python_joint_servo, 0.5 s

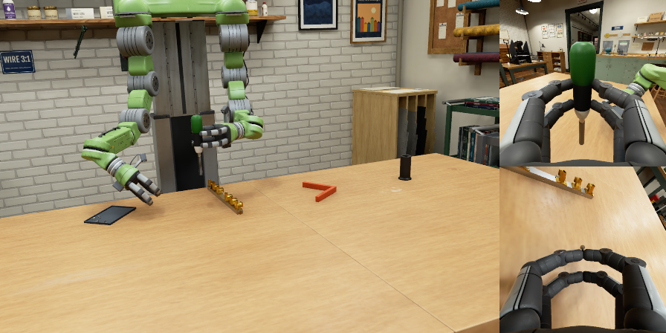R joints 32 -11 39 59 84 -102 -7, 526 -241 814, 47 63 -61, 85 -15 50, 0, tips 18 -6 130, 18 8 130, -18 5 131, -18 -6 131. L joints -11 -19 42 68 105 -60 18, 546 -94 996, 46 -89 1, -89 -46 -1, 21, tips 19 18 145, 18 -19 145, -18 -19 145, -18 18 145. Torso joints 730. Base. Camera 1858 -417 1242, -91 34 -25, 36 93 -5
right.servo_j([0.553, -0.188, 0.675, 1.038, 1.464, -1.777, -0.116])
right.gripper.move(0.000)
right.move_thumb(0.018, -0.006, 0.130)
right.move_index(0.018, 0.008, 0.130)
right.move_middle(-0.018, 0.005, 0.131)
right.move_ring(-0.018, -0.006, 0.131)
left.servo_j([-0.197, -0.323, 0.741, 1.193, 1.831, -1.039, 0.306])
left.gripper.move(0.021)
left.move_thumb(0.019, 0.018, 0.145)
left.move_index(0.018, -0.019, 0.145)
left.move_middle(-0.018, -0.019, 0.145)
left.move_ring(-0.018, 0.018, 0.145)
torso.move(0.730)
base.move(0.000, 0.000, 0.000)

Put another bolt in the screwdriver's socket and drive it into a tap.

right.servo_j([0.534, -0.202, 0.622, 0.958, 1.702, -1.694, -0.043])
right.gripper.move(0.001)
right.move_thumb(0.018, -0.001, 0.127)
right.move_index(0.018, 0.000, 0.126)
right.move_middle(-0.018, -0.003, 0.126)
right.move_ring(-0.018, 0.002, 0.126)
left.gripper.move(0.007)
left.move_thumb(0.019, -0.013, 0.128)
left.move_index(0.016, 0.024, 0.118)
left.move_middle(-0.020, 0.025, 0.117)
left.move_ring(-0.020, -0.026, 0.116)
